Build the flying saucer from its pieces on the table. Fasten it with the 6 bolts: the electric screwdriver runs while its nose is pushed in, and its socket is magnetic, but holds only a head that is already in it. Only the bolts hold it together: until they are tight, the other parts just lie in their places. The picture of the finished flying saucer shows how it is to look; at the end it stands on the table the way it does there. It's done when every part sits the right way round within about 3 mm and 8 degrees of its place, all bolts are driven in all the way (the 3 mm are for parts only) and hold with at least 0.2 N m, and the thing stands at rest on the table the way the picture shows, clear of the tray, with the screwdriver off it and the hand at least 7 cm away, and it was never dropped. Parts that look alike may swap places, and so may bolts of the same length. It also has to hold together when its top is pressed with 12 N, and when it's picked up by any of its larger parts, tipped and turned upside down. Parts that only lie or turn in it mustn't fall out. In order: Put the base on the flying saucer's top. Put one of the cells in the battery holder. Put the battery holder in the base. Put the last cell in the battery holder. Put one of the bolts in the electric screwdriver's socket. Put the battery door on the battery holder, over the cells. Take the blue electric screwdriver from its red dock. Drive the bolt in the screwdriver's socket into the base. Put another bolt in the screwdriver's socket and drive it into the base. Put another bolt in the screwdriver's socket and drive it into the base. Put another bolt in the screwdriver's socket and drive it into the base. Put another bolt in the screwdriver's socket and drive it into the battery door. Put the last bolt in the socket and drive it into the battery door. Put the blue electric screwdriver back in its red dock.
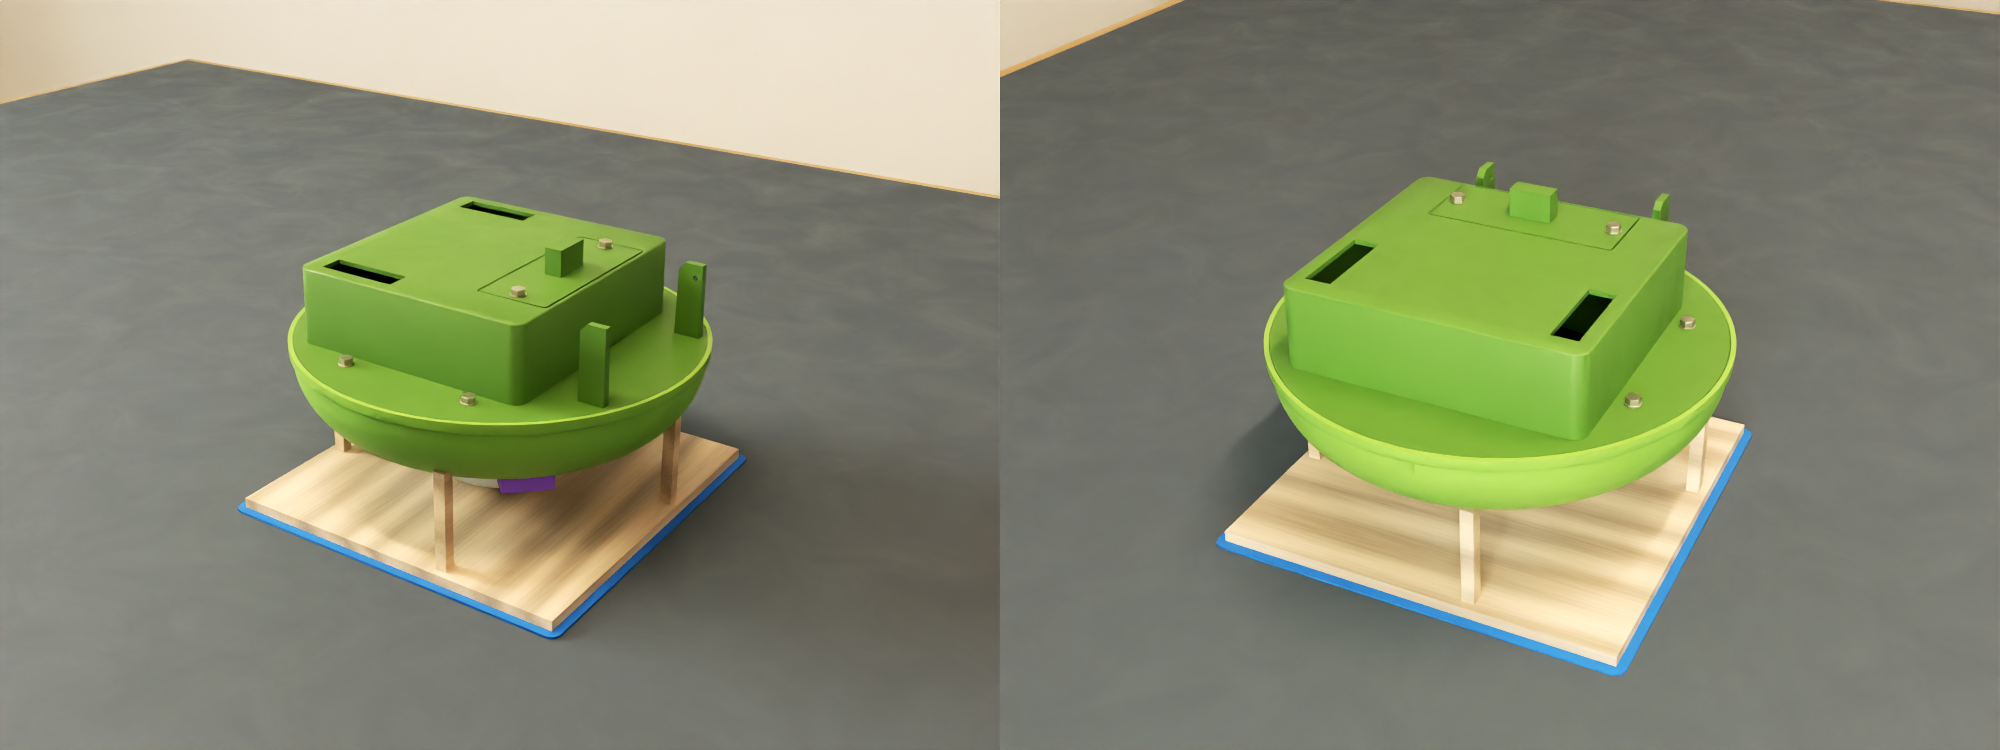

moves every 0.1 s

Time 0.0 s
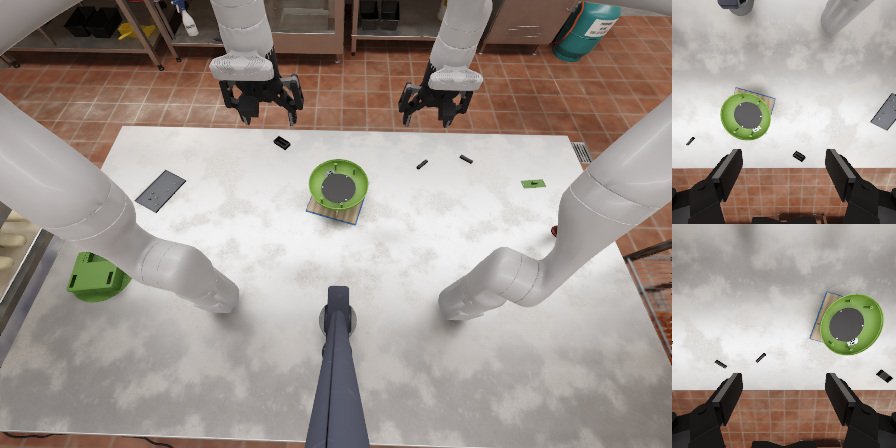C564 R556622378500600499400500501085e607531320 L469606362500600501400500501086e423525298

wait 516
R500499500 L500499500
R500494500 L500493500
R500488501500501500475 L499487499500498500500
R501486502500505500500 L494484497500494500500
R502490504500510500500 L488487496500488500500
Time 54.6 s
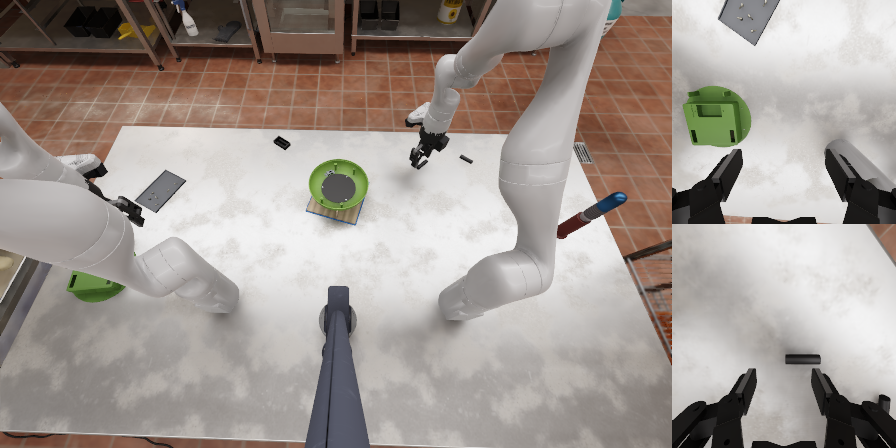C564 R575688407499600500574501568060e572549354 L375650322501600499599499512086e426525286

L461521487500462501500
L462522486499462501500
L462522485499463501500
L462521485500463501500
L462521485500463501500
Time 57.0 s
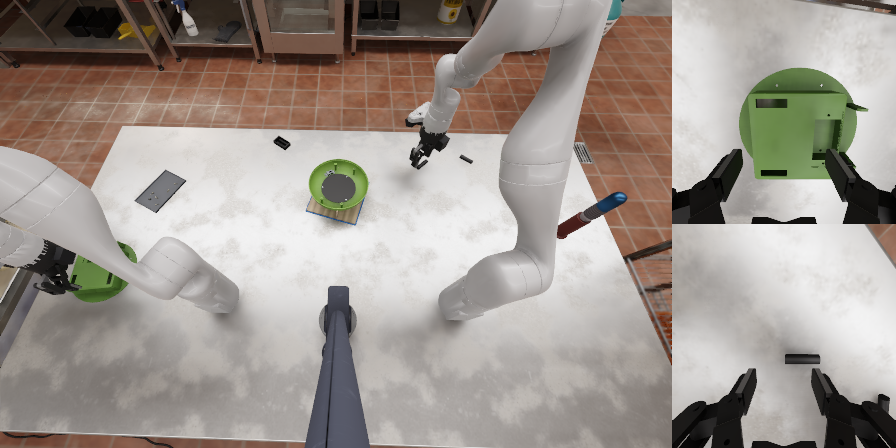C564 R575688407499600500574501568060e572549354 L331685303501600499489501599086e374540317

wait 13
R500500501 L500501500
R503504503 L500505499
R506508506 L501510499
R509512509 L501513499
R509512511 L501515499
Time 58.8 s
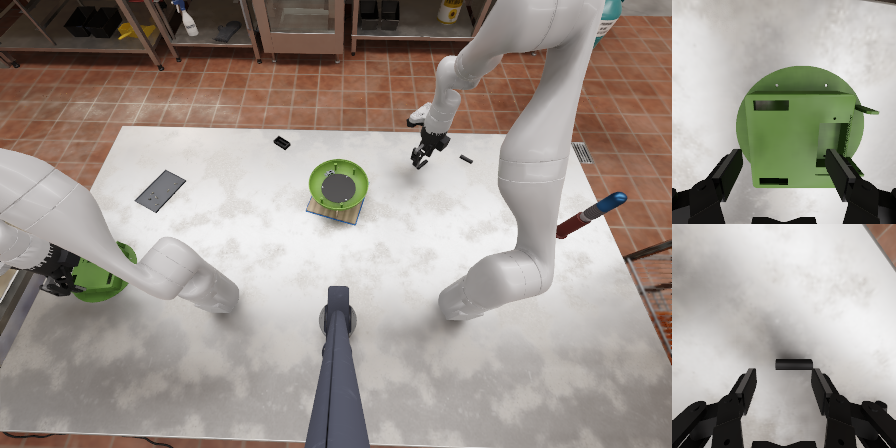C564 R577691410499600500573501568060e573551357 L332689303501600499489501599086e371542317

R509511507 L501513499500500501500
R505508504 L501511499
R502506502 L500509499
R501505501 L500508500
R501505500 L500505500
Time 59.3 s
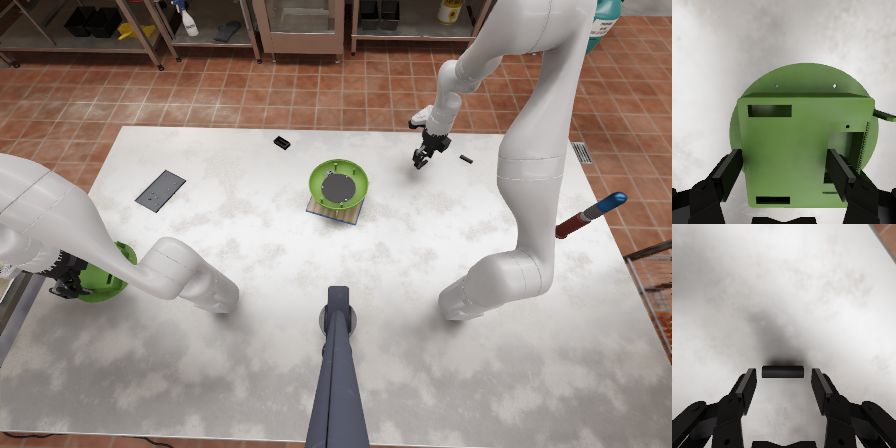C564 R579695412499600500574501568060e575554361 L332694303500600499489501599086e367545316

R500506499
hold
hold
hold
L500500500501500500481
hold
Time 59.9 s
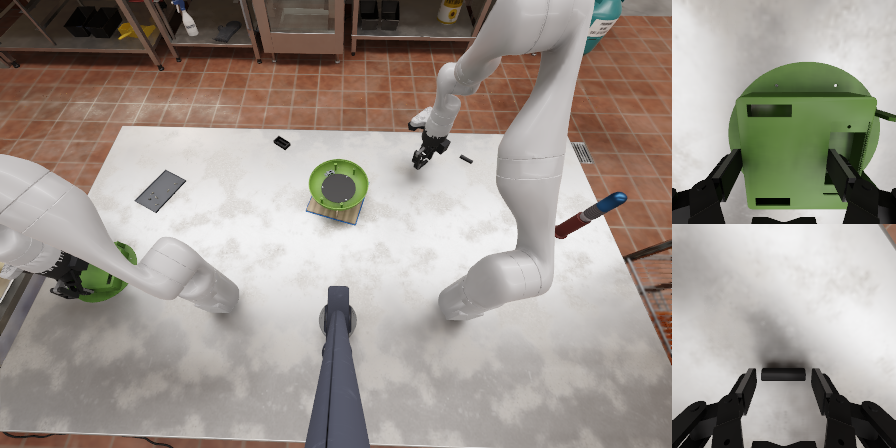C564 R579696412499600500574501568060e575555362 L332695303500600500489500599086e366545316

R500500500 L500500500
hold
hold
hold
R500500500500500500481
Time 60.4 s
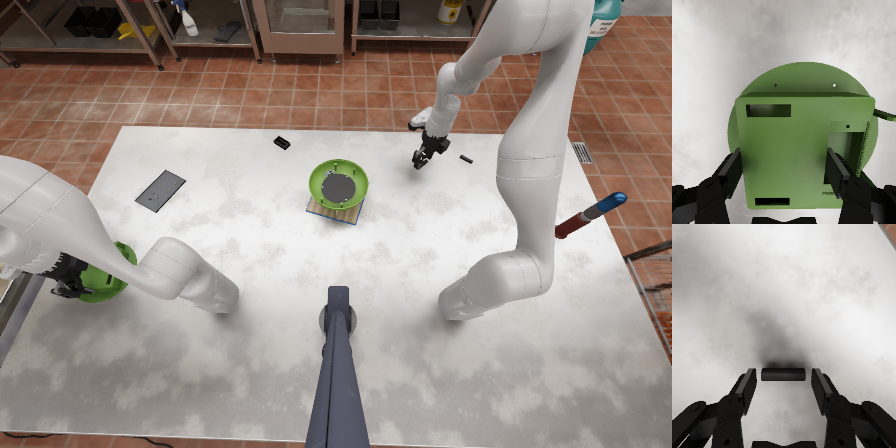C564 R579696412499600500574501568060e575555362 L332695303500600500489500599080e366545315

hold
hold
hold
hold
hold
R500500500500500500490
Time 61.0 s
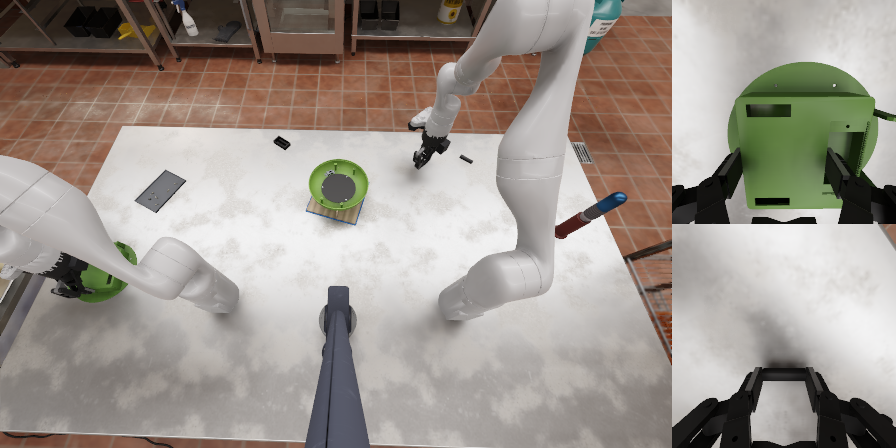C564 R579696412499600500574501568048e575555362 L332695303500600500489500599080e366545315

hold
hold
hold
L501501501500500500500
hold
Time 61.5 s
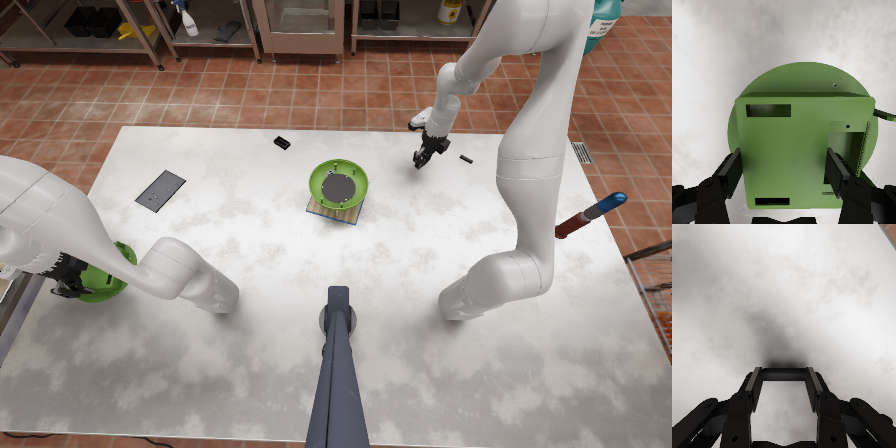C564 R579696412499600500574501568047e575555362 L332695303500600500489500599080e366545315

hold
hold
hold
hold
hold
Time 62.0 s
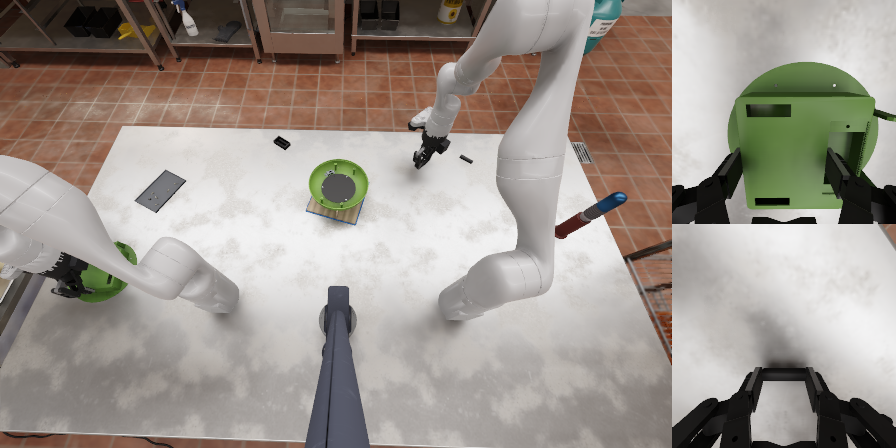C564 R579696412499600500574501568047e575555362 L332694303500600500488500599080e366545315

L500501500
hold
hold
hold
hold
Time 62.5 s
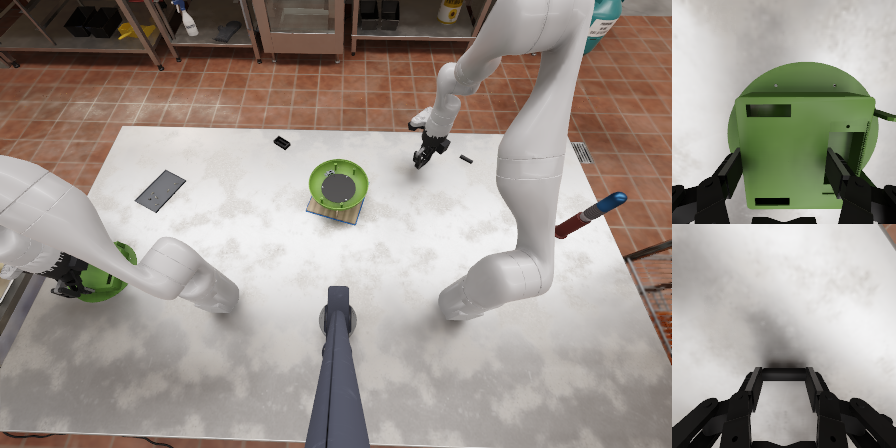C564 R579696412499600500574501568047e575555362 L332695302500600500489500599080e366545316

hold
L500500500
L500495500
L500489500
L501480502500502500500
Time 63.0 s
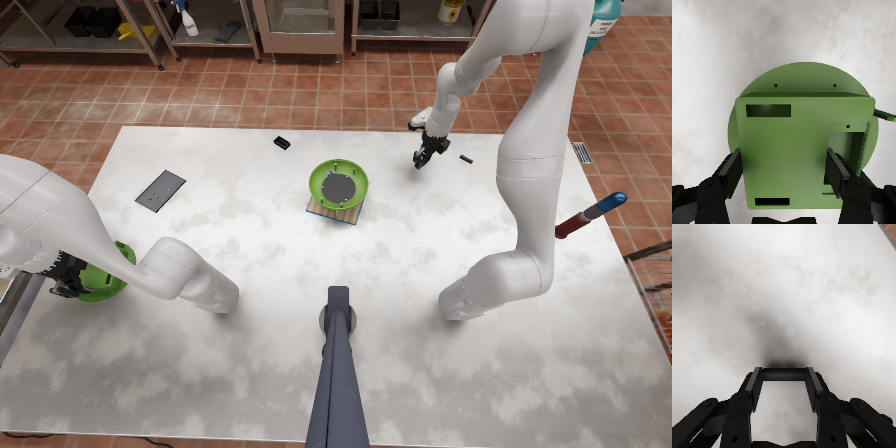C564 R579696412499600500574501568047e575555362 L332693303500600500489500599080e368544316

L505474503500505500500
L511474506500511500500
L519479509499517500500
L525485512499522500500
L528489513500525500500
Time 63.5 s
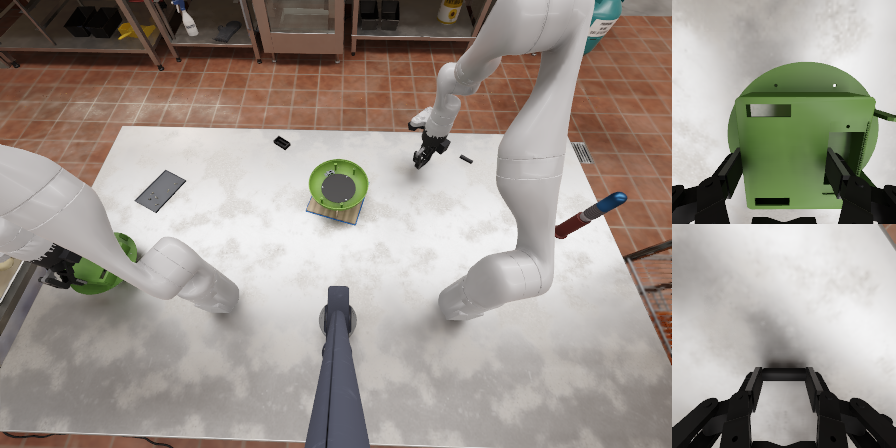C564 R579696412499600500574501568047e575555362 L339681306500600499513501599080e382536314

L529491513500527500500
L529491514500527500500
L530491514500527499500
L531492513500527499500
L532493513500527500500
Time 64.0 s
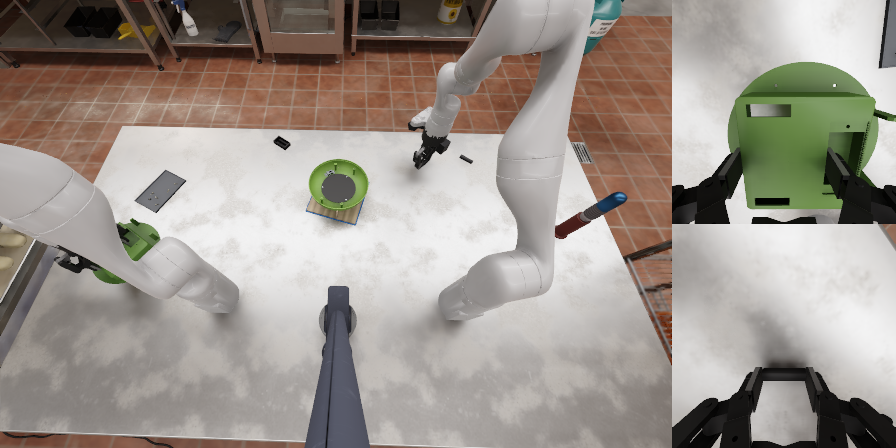C564 R579696412499600500574501568047e575555362 L353677313500600499555501584080e396530309

L533493514500527500500
L531491514500528500500
L531491513500528499500
L530492513500527499500
L531493514500527500500
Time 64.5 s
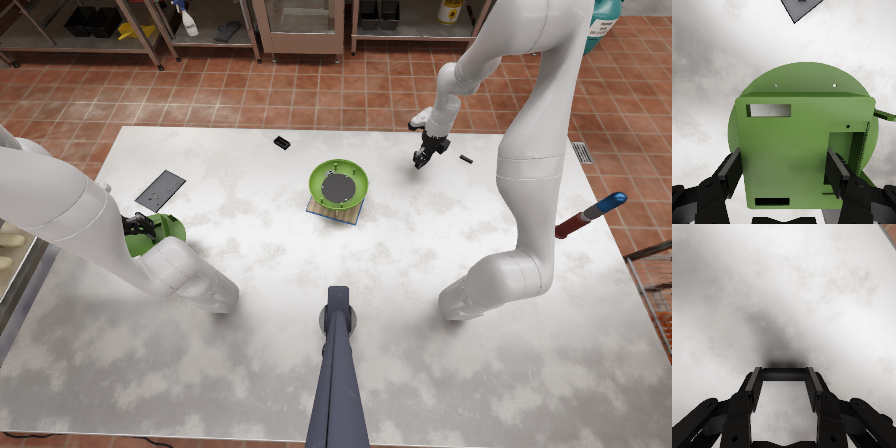C564 R579696412499600500574501568047e575555362 L371673320499600499591501542080e409526302

L531492515500527500500
L532491515500527499500
L531491515500527499500
L532492513500527499500
L532492513500527500500
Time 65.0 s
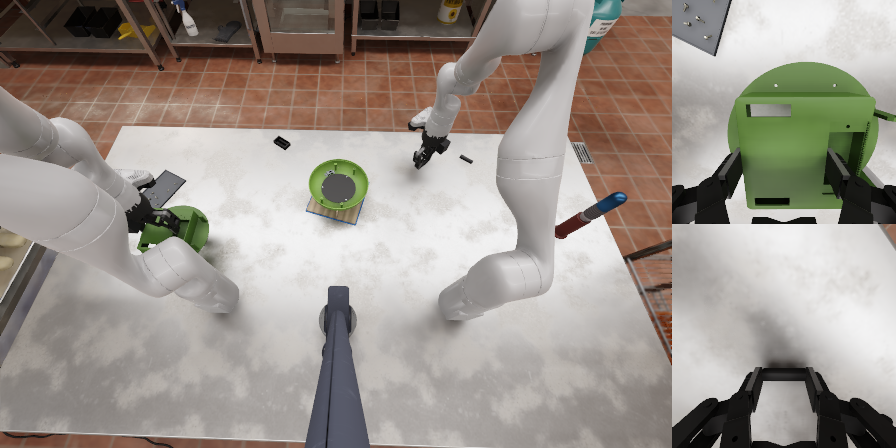C564 R579696412499600500574501568047e575555362 L387668329498600499600501493080e419525294

L532492513500527499500
L531492514500527499500
L531492513500527499500
L531493514500528499500
L531494514500528499500
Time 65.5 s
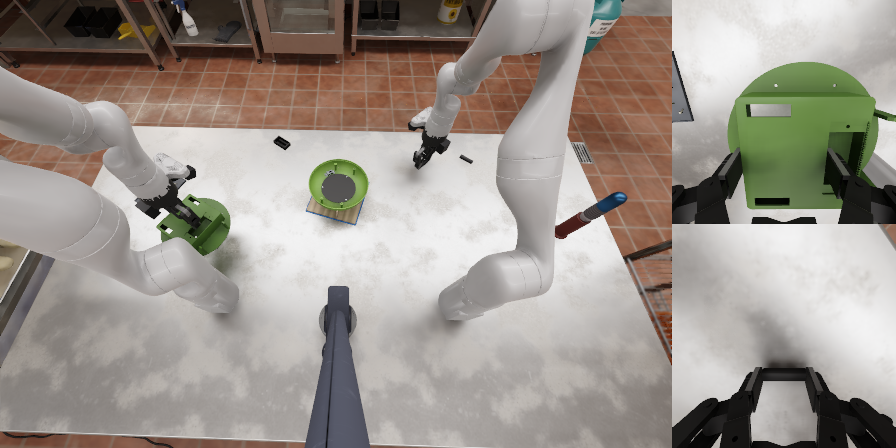C564 R579696412499600500574501568047e575555362 L403664336498600499583502445080e423525288

L531494515500527499500
L531495514500527499500
L530496514500527499500
L530497515500527499500
L531498516500527499500
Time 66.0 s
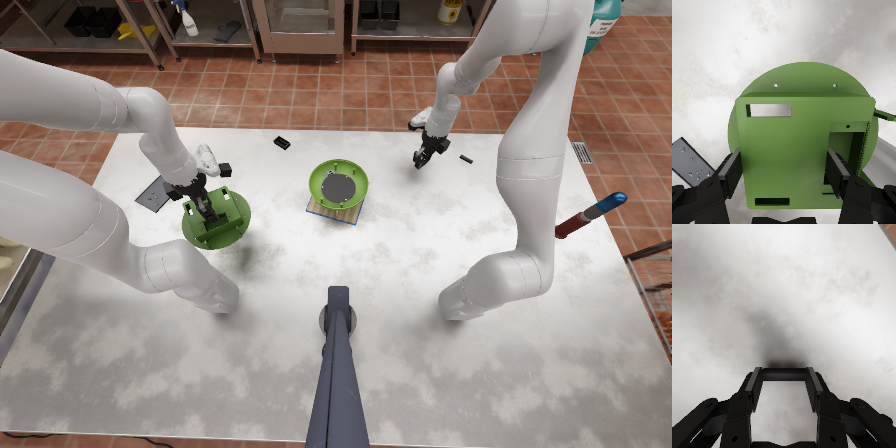C564 R579696412499600500574501568047e575555362 L419662344498600501546501411080e422525289

L532499515499527499500
L531499514499527499500
L531500514500528499500
L531500515500528499500
L531501514500527500500
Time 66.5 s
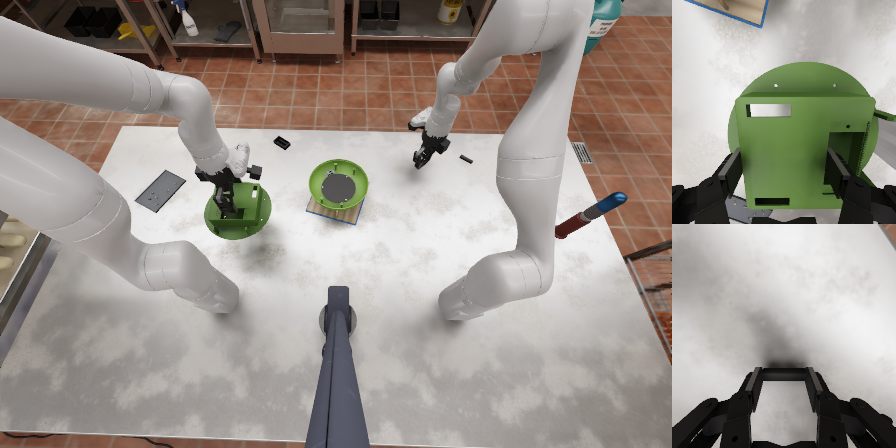C564 R579696412499600500574501568047e575555362 L436662352499600500497500400080e420525300

L532500515500527500500
L532500515500527500500
L532500515500527499500
L531501513500527499500
L532500514500528500500
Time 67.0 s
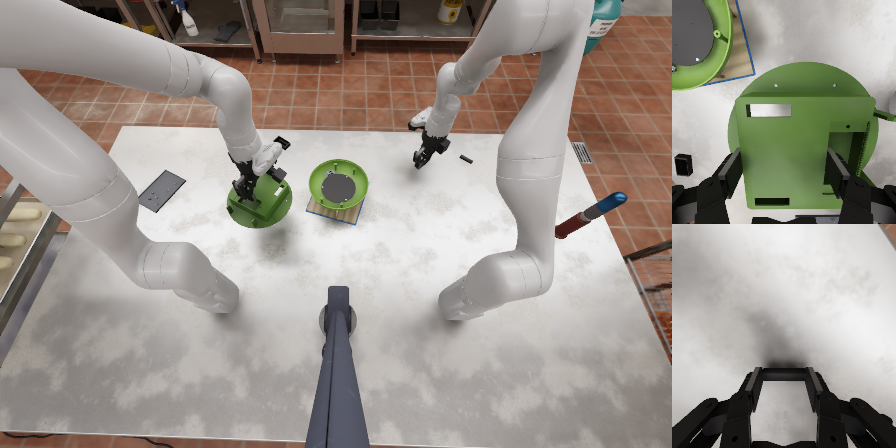C564 R579696412499600500574501568047e575555362 L453662360499600501449500414080e421527313

L533499515500527500500
L532499515500527500500
L531499513499527500500
L532500513500527500500
L533500514500527500500
